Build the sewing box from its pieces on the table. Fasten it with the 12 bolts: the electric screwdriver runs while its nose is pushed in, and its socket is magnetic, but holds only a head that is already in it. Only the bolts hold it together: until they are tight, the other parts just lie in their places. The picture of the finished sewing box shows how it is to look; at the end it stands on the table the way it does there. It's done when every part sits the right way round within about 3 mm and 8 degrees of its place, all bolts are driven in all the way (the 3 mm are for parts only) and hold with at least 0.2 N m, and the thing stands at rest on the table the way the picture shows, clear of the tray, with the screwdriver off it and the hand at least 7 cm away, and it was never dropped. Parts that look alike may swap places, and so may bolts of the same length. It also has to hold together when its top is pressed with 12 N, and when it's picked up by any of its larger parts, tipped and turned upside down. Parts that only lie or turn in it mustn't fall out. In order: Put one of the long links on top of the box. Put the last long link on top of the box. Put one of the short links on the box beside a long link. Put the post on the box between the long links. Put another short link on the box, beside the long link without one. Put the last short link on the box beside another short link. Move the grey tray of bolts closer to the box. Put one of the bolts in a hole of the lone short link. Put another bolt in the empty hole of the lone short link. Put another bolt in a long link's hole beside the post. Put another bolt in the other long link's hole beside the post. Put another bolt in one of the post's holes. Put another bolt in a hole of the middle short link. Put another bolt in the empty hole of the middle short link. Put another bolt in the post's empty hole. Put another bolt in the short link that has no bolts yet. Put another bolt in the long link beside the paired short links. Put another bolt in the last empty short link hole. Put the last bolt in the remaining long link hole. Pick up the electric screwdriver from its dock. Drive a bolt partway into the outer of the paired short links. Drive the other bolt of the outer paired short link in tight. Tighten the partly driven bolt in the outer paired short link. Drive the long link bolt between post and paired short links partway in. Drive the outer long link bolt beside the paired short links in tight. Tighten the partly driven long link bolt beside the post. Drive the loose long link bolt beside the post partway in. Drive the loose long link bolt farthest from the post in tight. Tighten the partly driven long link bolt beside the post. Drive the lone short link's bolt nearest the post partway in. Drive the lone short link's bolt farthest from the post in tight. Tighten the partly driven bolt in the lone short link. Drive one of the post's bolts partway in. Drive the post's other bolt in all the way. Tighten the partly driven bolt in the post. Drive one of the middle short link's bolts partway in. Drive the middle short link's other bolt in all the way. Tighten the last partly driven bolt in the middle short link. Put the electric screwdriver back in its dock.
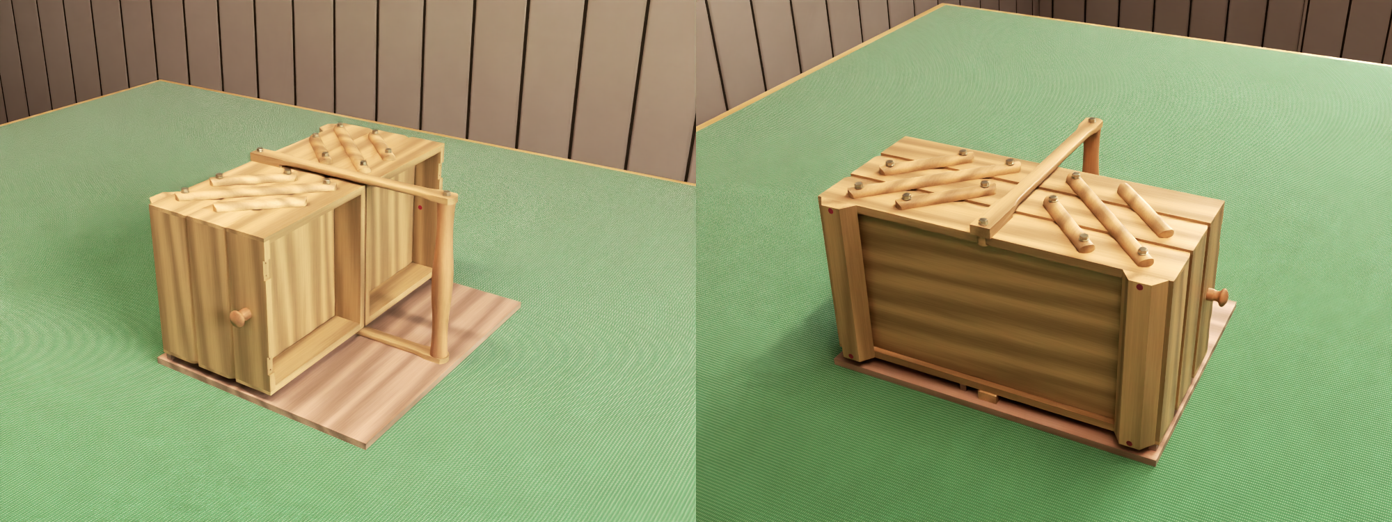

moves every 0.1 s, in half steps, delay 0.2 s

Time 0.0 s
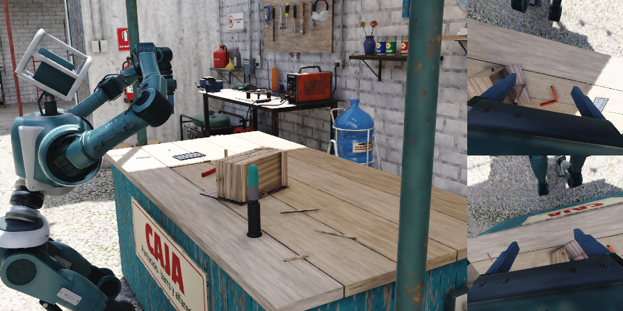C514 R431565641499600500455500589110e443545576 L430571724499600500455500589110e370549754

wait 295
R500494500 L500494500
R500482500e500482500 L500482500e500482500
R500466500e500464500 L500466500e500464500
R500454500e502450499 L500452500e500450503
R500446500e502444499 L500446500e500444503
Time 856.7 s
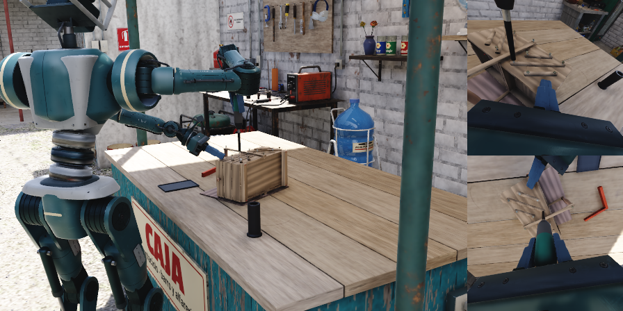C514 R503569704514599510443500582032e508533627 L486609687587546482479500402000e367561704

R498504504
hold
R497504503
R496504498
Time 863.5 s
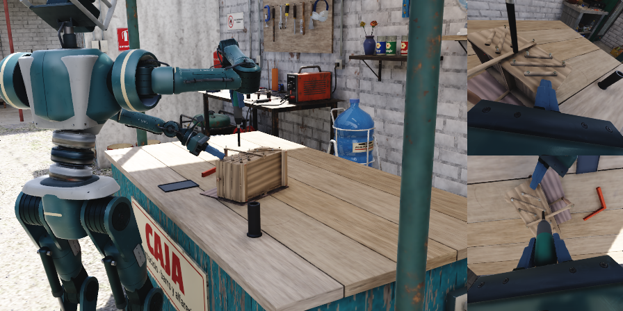C514 R503564700513599510443499582032e508532624 L486609687587546481479500402000e367561704

R509504410
R506502415
R506502428
R505500451
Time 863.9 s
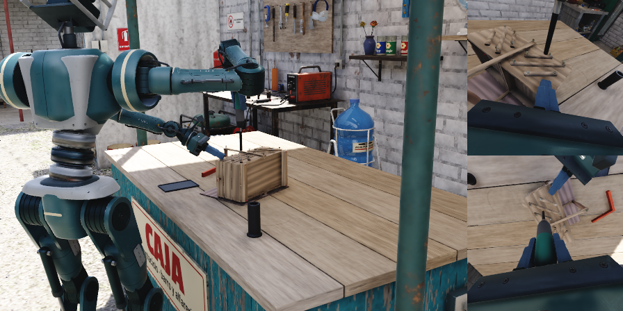C514 R505565682513599510443499582032e510531606 L486609687587546482479500402000e367561704

R502500472
R501498489
hold
hold
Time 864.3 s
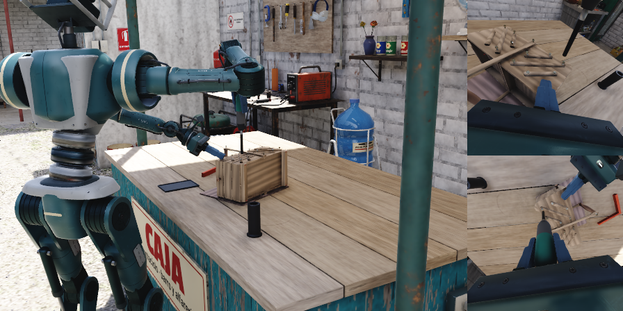C514 R506565675513599510443499582032e510530599 L486609687587546482479500402000e367561704

hold
hold
hold
hold
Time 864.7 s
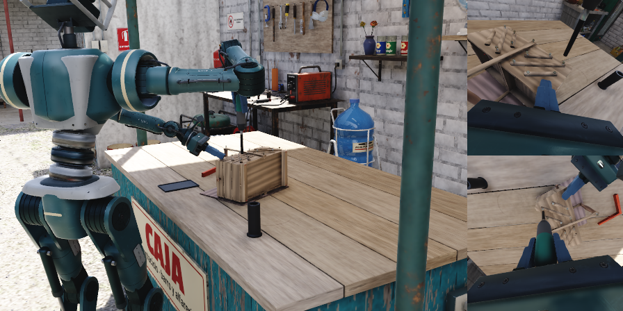C514 R506565675513599509443500582032e510530599 L486609687587546482479500402000e367561704

hold
hold
hold
hold
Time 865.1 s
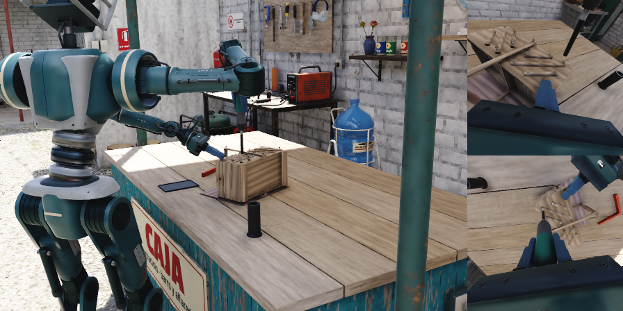C514 R506565675513599510443500582032e510530599 L486609687587546482479500402000e367561704

hold
hold
hold
hold
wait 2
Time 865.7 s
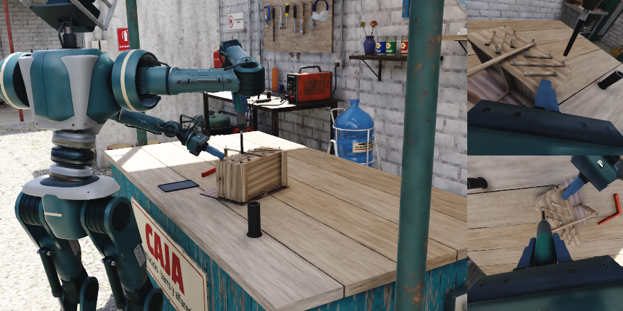C514 R506565675513599510443500582032e510530599 L486609687587546482479500402000e367561704

hold
hold
hold
hold
hold
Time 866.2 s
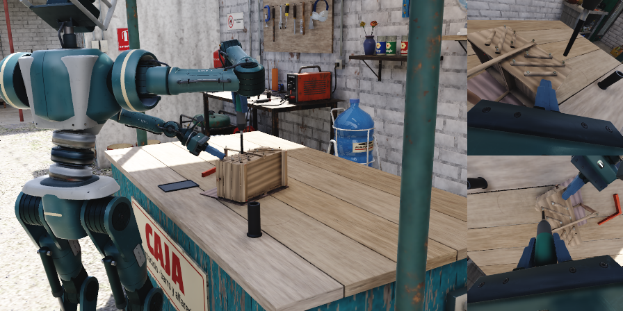C514 R506565675513599510443500582032e510530599 L486609687587546482479500402000e367561704

hold
hold
hold
hold
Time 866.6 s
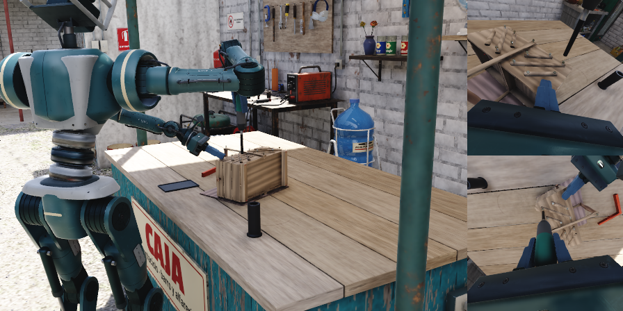C514 R506565675513599510443500582032e510530599 L486609687587546482479500402000e367561704

hold
hold
hold
hold
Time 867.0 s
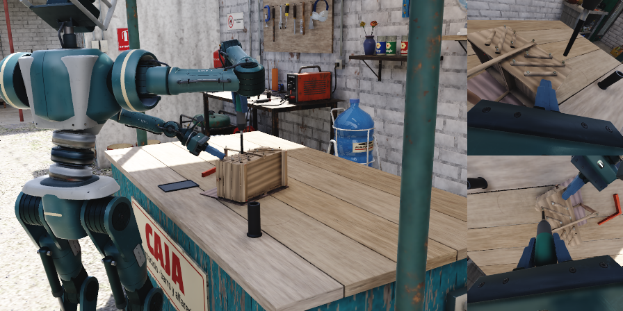C514 R506565675513599510443500582032e510530599 L486609687587546482479500402000e367561704

hold
hold
hold
hold
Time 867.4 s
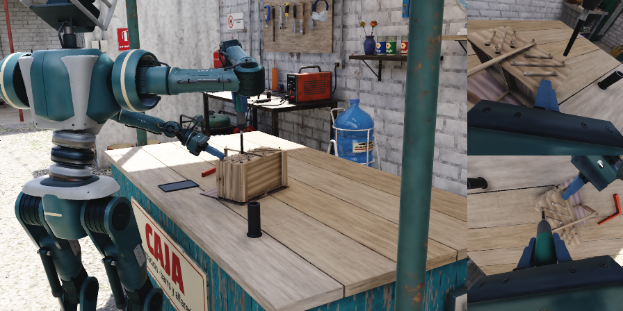C514 R506565675513599510443500582032e510530599 L486609687587546482479500402000e367561704

hold
hold
hold
hold
